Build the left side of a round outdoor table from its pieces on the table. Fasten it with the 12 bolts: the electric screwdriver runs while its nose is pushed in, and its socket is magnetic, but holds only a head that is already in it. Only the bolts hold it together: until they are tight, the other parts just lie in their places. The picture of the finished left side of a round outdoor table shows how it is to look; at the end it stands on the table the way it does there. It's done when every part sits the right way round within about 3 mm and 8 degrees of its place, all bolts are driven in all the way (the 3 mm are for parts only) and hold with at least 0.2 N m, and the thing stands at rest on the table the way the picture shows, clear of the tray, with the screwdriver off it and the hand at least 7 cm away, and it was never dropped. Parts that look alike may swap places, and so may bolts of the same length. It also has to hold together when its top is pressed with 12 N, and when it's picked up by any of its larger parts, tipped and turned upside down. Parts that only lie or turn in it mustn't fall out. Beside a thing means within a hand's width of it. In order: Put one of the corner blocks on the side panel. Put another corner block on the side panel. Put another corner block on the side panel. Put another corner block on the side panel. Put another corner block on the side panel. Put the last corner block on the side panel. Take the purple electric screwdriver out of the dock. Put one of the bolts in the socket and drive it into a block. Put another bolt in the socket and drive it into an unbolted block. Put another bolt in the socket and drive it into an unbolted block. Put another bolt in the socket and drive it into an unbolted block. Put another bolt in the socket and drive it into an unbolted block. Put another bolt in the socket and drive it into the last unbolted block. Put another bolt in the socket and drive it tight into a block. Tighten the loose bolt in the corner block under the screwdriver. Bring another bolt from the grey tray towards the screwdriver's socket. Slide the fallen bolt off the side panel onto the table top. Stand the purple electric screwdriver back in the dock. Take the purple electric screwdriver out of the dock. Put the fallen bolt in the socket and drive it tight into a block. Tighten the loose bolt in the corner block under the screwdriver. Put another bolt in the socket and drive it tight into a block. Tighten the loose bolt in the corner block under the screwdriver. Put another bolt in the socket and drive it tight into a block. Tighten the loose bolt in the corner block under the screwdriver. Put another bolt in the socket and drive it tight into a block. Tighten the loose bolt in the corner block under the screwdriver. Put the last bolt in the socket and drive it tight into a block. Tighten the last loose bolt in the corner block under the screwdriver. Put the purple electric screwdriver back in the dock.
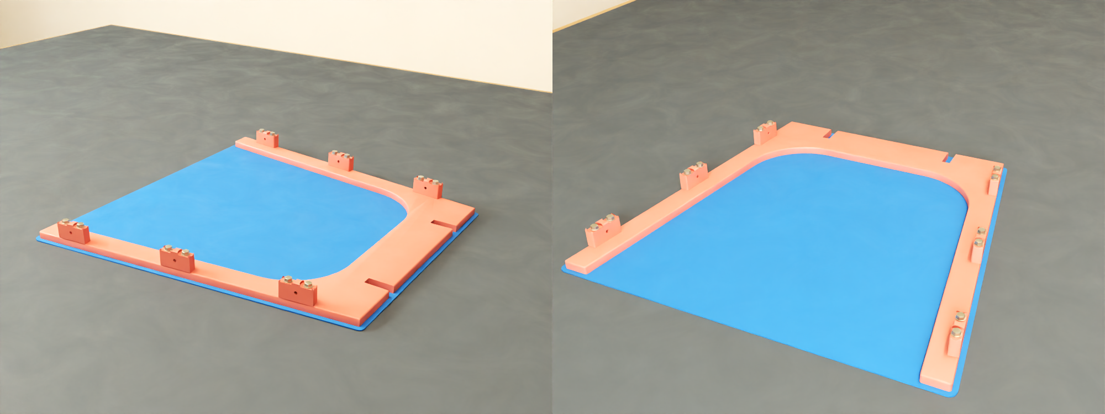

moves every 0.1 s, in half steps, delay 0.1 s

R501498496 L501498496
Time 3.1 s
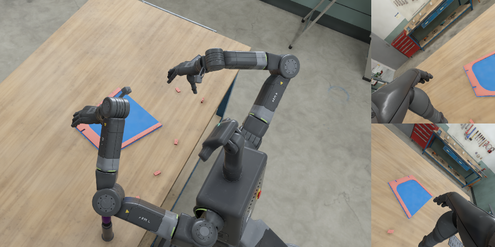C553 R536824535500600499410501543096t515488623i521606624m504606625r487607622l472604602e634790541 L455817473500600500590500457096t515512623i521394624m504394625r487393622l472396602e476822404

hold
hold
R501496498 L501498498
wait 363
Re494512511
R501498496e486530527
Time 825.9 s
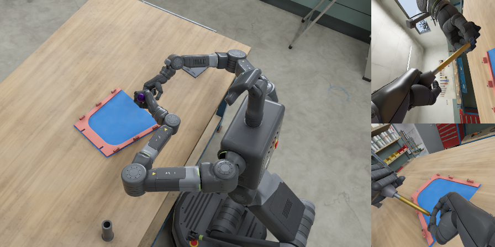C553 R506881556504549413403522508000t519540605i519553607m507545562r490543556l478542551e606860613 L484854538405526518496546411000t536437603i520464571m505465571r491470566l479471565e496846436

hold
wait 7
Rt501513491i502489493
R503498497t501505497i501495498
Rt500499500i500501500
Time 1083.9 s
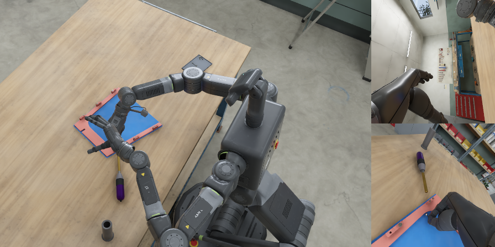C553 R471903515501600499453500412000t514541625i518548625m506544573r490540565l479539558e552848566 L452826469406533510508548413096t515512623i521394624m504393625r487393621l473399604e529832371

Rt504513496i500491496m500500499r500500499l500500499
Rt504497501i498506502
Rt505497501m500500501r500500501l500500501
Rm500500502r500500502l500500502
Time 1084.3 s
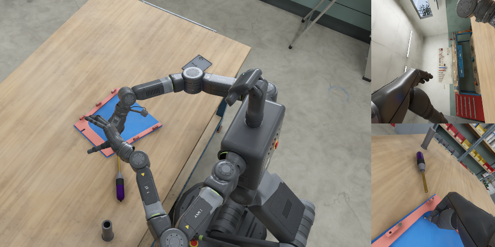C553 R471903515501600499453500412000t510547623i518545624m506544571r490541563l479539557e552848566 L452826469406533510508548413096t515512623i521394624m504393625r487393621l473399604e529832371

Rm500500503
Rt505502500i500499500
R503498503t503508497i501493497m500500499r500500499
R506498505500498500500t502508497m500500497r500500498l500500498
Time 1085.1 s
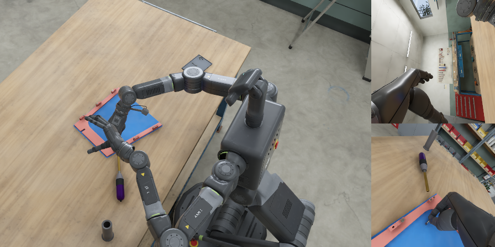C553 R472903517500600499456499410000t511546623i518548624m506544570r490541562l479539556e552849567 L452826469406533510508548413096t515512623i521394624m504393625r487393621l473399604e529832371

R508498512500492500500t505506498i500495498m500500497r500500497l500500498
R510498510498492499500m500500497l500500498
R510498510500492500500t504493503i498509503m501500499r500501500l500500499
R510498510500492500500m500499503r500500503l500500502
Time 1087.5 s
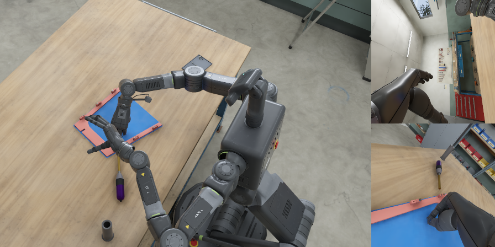C553 R478903526501600499482499402000t514540625i517549625m506544574r490540566l478539559e554850570 L452826469406533510508548413096t515512623i521394624m504393625r487393621l473399604e529832371

hold
hold
hold
hold
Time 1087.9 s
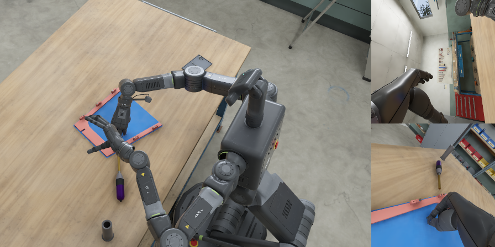C553 R478903526501600499482499402000t514540625i517549625m506544575r490540566l478539559e554850570 L452826469406533510508548413096t515512623i521394624m504393625r487393621l473399604e529832371

hold
hold
hold
hold
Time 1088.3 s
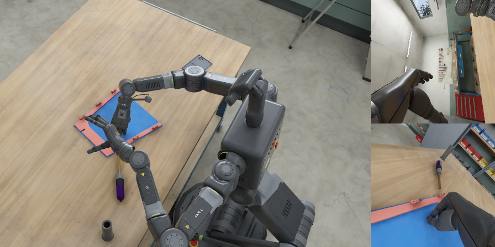C553 R478903526501600499482499402000t514540625i517549625m506544575r490540566l478539559e554850570 L452826469406533510508548413096t515512623i521394624m504393625r487393621l473399604e529832371

hold
hold
hold
hold
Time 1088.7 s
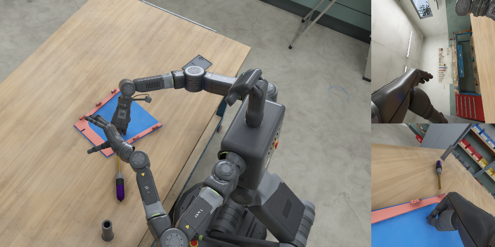C553 R478903526501600499482499402000t514540625i517549625m506544575r490540566l478539559e554850570 L452826469406533510508548413096t515512623i521394624m504393625r487393621l473399604e529832371

hold
hold
hold
hold
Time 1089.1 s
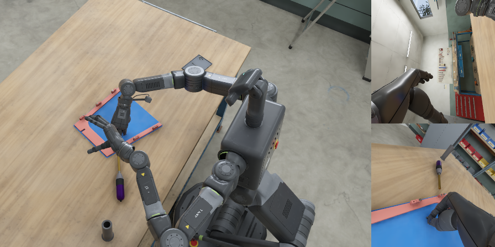C553 R478903526501600499482499402000t514540625i517549625m506544575r490540566l478539559e554850570 L452826469406533510508548413096t515512623i521394624m504393625r487393621l473399604e529832371

hold
hold
hold
hold
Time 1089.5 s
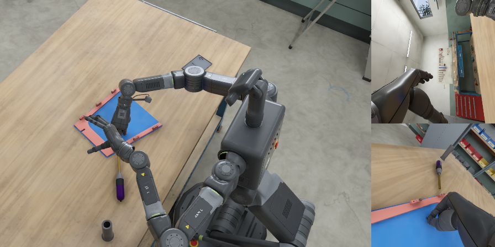C553 R478903526501600499482499402000t514540625i517550625m506544575r490540566l478539559e554850570 L452826469406533510508548413096t515512623i521394624m504393625r487393621l473399604e529832371

hold
hold
Rt501503499
Rt501503499
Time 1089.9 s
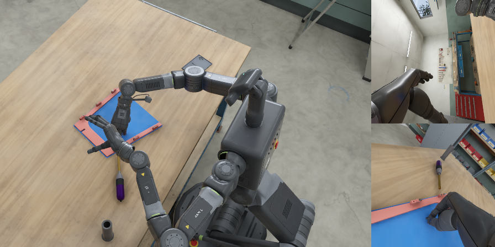C553 R478903526501600499482499402000t514541625i517550625m506544575r490540566l478539559e554850570 L452826469406533510508548413096t515512623i521394624m504393625r487393621l473399604e529832371

Rt501504499
Rt501505499i500498500m500500499
Rr500500499
Rt501509497i501493497m500500498r500500498l501500499
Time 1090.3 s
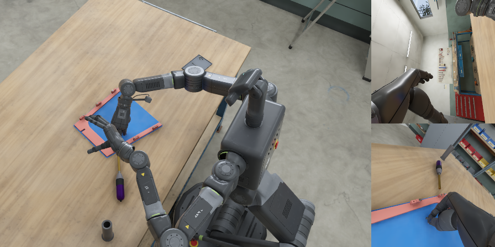C553 R478903526501600499482499402000t514542625i517550625m506544575r490540566l478539559e554850570 L452826469406533510508548413096t515512623i521394624m504393625r487393621l473399604e529832371

Rt502511497i502491497m500500497r500500497l501500497
Rt502511496i502490497r500500497
Rt503511496i502490496m500500497r500500497
Rt503501499i500498499m500500497r500500497l500500498
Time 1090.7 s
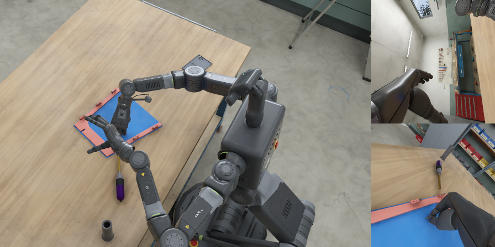C553 R478903526501600499482499402000t512545624i518548625m506544571r490540563l479539557e554850570 L452826469406533510508548413096t515512623i521394624m504393625r487393621l473399604e529832371

Rt504497501i498503501r500501498l500501499
Rt505508498i501491497m500500498l500501499
Rt506509497i501492497m500500497r500501498l500501498
Rt505509497i501492497r500501497
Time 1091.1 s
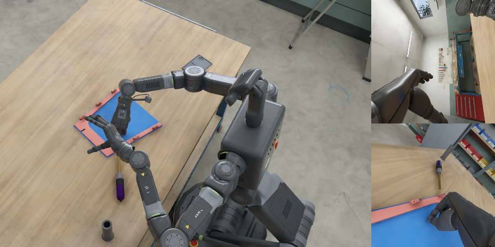C553 R478903526501600499482499402000t510546623i518546624m506544569r490541560l479540555e554850570 L452826469406533510508548413096t515512623i521394624m504393625r487393621l473399604e529832371

Rt505496501i498506502m501500497l500501498
Rt505494502m500500501r500500502l500500501
Rm500499504r500499505l500499503
R505496504m500499506r500499506l500499505
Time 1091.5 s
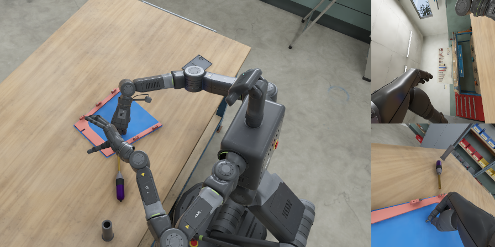C553 R478903526501600499482499402000t510545623i517547624m506544567r490541559l479540554e554850570 L452826469406533510508548413096t515512623i521394624m504393625r487393621l473399604e529832371

R508498506t505505499i501496499
R510498510500498500500t503512496i502489496m500500499r499500499l500500499
R510498510m500500497
R510498510500498500500t502508498i501491497r500500497
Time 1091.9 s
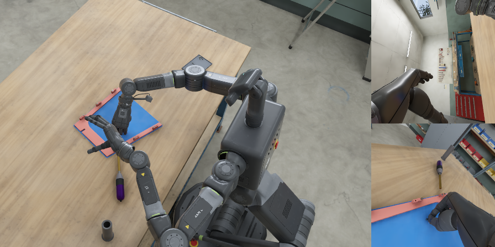C553 R479903527501600499482499402000t514544624i517550625m506543571r490541564l479540558e554850571 L452826469406533510508548413096t515512623i521394624m504393625r487393621l473399604e529832371

R510498510500498500500t503503500i500496499m500500497r500500497l500501498
R511498512500498500500t505497502i499504501m500501500r500500499l500501500
R511498512500498500500m500500503r500500502l500500502
R510498510500498500500m500500505r500500504l501499503
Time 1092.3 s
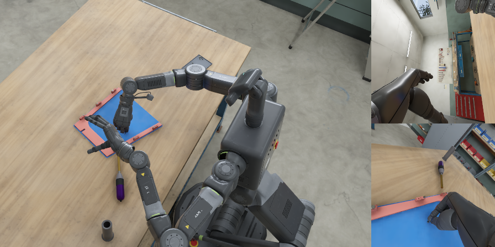C553 R481903529501600499484499401000t510545624i518545624m506544568r490541560l478540555e555850573 L452826469406533510508548413096t515512623i521394624m504393625r487393621l473399604e529832371

R508498512500498500500m500500504r500500504l501499503
R508498512500498500500m500500503r500500503
R510498513500498500500l500500502
R511498512
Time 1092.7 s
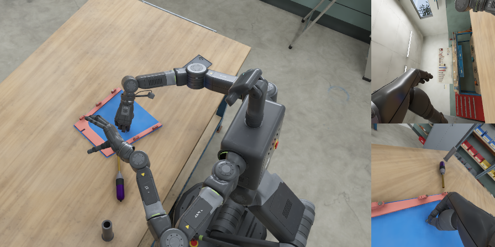C553 R482903531501600499485499401000t513541625i517549625m506544573r490541565l479539558e556851575 L452826469406533510508548413096t515512623i521394624m504393625r487393621l473399604e529832371

R510498510500498500500m500500501r500500501
R510498510
R508498512500498500500e502494507
R508498512
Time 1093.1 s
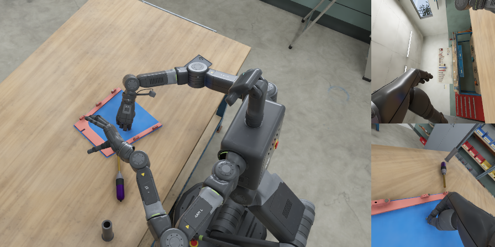C553 R484903534501600499486499401000t514540625i517549625m506544574r490541566l479539559e557851577 L452826469406533510508548413096t515512623i521394624m504393625r487393621l473399604e529832371

R510498510500498500500
R511498509t501503499
R511498509499498502500
R503498500500500500500
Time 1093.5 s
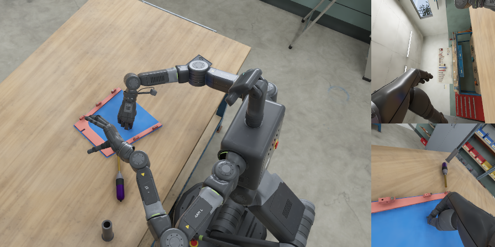C553 R485902536501600499488499401000t514540625i517549625m506544574r490540566l479539560e558850579 L452826469406533510508548413096t515512623i521394624m504393625r487393621l473399604e529832371

R500498497500500500500
hold
R502498501
hold
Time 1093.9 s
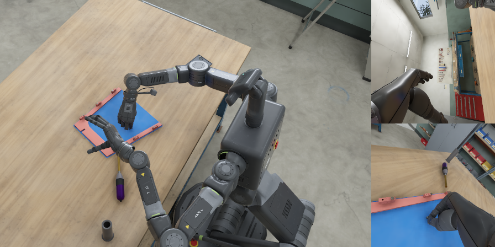C553 R485903535501600499488499401000t514540625i517549625m506544574r490540566l479539560e558850579 L452826469406533510508548413096t515512623i521394624m504393625r487393621l473399604e529832371

hold
hold
hold
hold
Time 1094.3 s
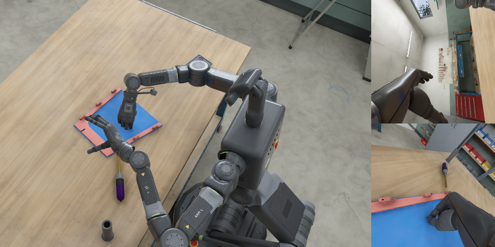C553 R485903535501600499488499401000t514540625i517549625m506544574r490540566l479539560e558850579 L452826469406533510508548413096t515512623i521394624m504393625r487393621l473399604e529832371

hold
hold
hold
hold
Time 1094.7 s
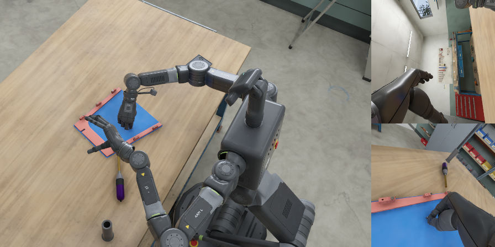C553 R485903535501600499488499401000t514540625i517550625m506544574r490540566l479539560e558850579 L452826469406533510508548413096t515512623i521394624m504393625r487393621l473399604e529832371

hold
hold
hold
hold
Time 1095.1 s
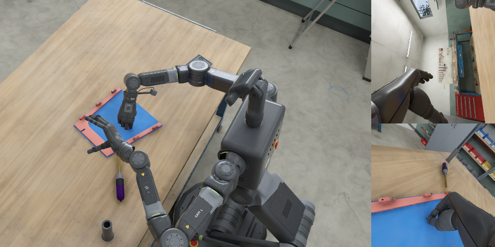C553 R485903535501600499488499401000t514541625i517550625m506544574r490540566l479539560e558850579 L452826469406533510508548413096t515512623i521394624m504393625r487393621l473399604e529832371

hold
hold
hold
hold
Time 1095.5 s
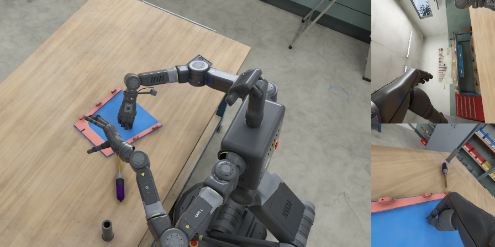C553 R485903535501600499488499401000t514541625i517550625m506544574r490540566l479539560e558850579 L452826469406533510508548413096t515512623i521394624m504393625r487393621l473399604e529832371

hold
hold
hold
hold
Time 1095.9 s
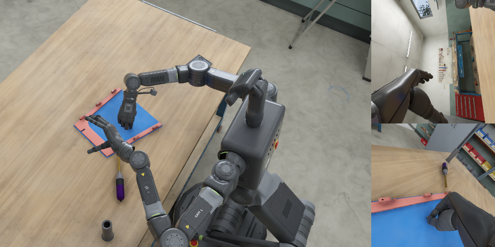C553 R485903535501600499488499401000t514541625i517550625m506544574r490540566l479539560e558850579 L452826469406533510508548413096t515512623i521394624m504393625r487393621l473399604e529832371

hold
hold
hold
hold
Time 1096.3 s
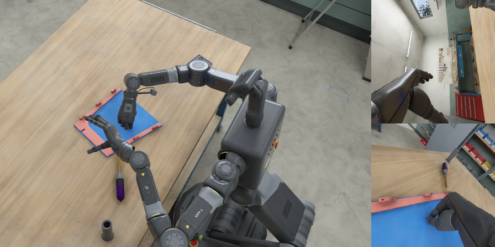C553 R485903535501600499488499401000t514541625i517550625m506544574r490540566l479539560e558850579 L452826469406533510508548413096t515512623i521394624m504393625r487393621l473399604e529832371

Rt501503499i500499500
hold
Rt501506498i501496499
Rt502512496i502490496m500500497r500500497l500500497
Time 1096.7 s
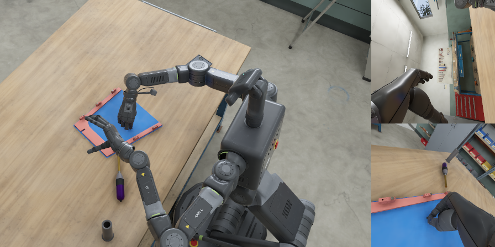C553 R485902535501600499488499401000t514541625i517551625m506544574r490540566l479539560e558850579 L452826469406533510508548413096t515512623i521394624m504393625r487393621l473399604e529832371

hold
Rt501501500i500501500m500500497r500500497
Ri499504501
Rm500500501r500500501l500500501
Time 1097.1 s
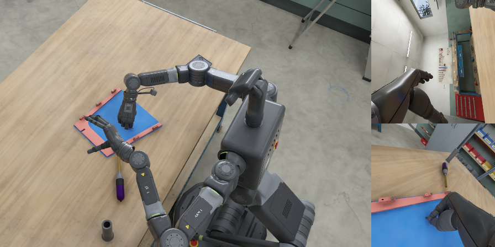C553 R485903535501600499488499401000t511542624i518545624m506544571r490541563l479539557e558850579 L452826469406533510508548413096t515512623i521394624m504393625r487393621l473399604e529832371

Rr500500502l500500502
Rm500500502r500500503
Rm500500502l500500502
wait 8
R503498503500498500500
R506498505500494500500
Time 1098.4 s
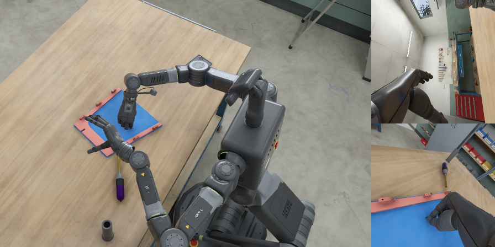C553 R485903535501600499488499401000t511542625i518546624m506544574r490541566l479539559e558850579 L452826469406533510508548413096t515512623i521394624m504393625r487393621l473399604e529832371

R509498508500490500500
R511498509499488502500
R511498509499488502500
R512498510500488500500
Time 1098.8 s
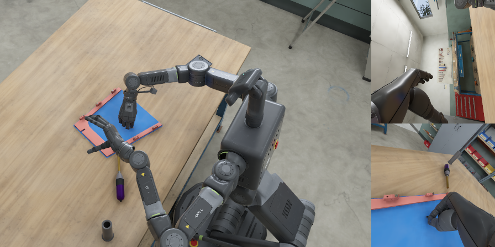C553 R486903536501600499493499400000t513540625i517548624m506544574r490540566l479539560e558850579 L452826469406533510508548413096t515512623i521394624m504393625r487393621l473399604e529832371

R512498510500490500500
R512498510500490500500
R511498512500490500500
R511498512500488500500
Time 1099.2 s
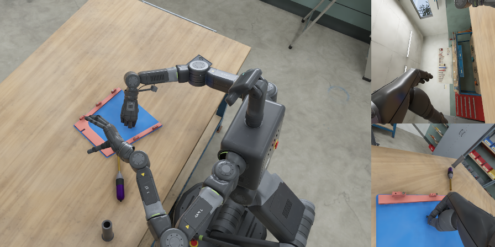C553 R488903538501600499500499400000t514540625i517548625m506544574r490540566l478539560e559850579 L452826469406533510508548413096t515512623i521394624m504393625r487393621l473399604e529832371

R510498510500488500500
R511498509500490500500
R511498509500490500500
R512498510500490500500
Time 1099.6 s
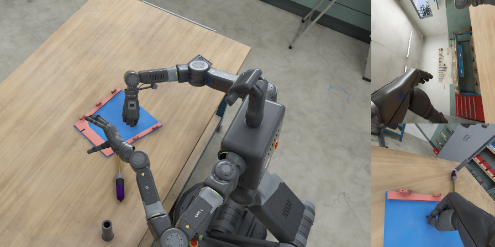C553 R489903540501600499508499400000t514540625i517548625m506544574r490540566l479539560e558850579 L452826469406533510508548413096t515512623i521394624m504393625r487393621l473399604e529832371

R511498509500488500500
R511500509500488500500
R511498509500488500500
R511500509500490500500
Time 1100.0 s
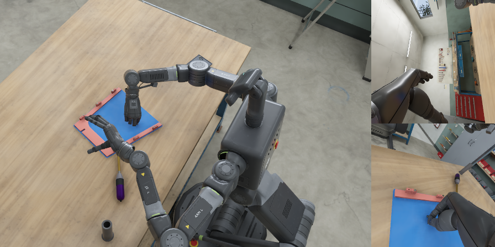C553 R491903542501600499516499401000t514540625i517548625m506544574r490540566l479539560e558850579 L452826469406533510508548413096t515512623i521394624m504393625r487393621l473399604e529832371

R512498510500490500500
R511498512t502515495i502489495
R511498512502496501500t501504499i499502501m500500499r500500499l500500499
R511500509
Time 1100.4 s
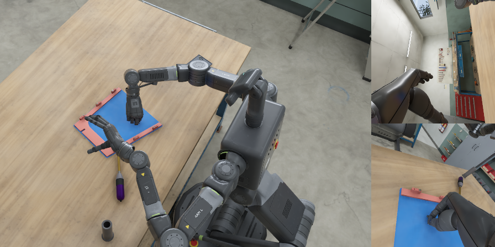C553 R493903544501600499522499402000t514540625i517548625m506544574r490540566l478539560e559850580 L452826469406533510508548413096t515512623i521394624m504393625r487393621l473399604e529832371

R511498509500496500500r500499500
R511498509m500500501r500500501l501500500
R511498509m500499500r499500500
R512500510500498500500t502503499i500499500r500500499
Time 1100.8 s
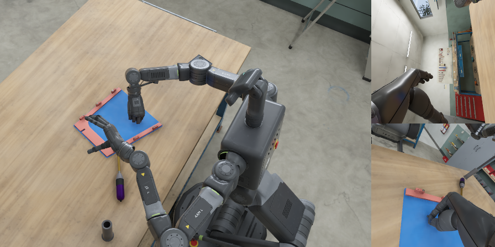C553 R495902546501600499524499403000t513541625i517550625m506544573r490540566l478539559e560850581 L452826469406533510508548413096t515512623i521394624m504393625r487393621l473399604e529832371

R512498510500496500500t502514495i502487495m500500498r500500499l500500499
R512500510t502507498i501496499m500500499
R511498509500498500500t502507498i501495498m500500498r500501498l500500498
R512498510500498500500t503501500i500503501m500500499r500500499l500500499
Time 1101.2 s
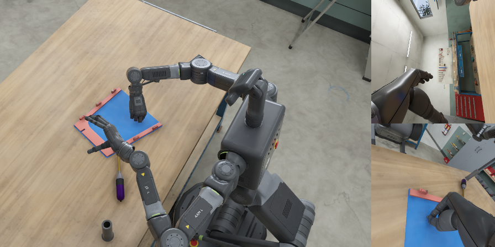C553 R496903547501600499526499403000t513542624i517548625m506544573r490540565l479539558e561851583 L452826469406533510508548413096t515512623i521394624m504393625r487393621l473399604e529832371

R512500510500496500500m500500501r500500501l500500501
R512500510e504494508
R511498509500498500500t504502500i500502500m500500501r500500501l500500501
R510498510500498500500t503510497i501491497m500500498r500501498l500500498
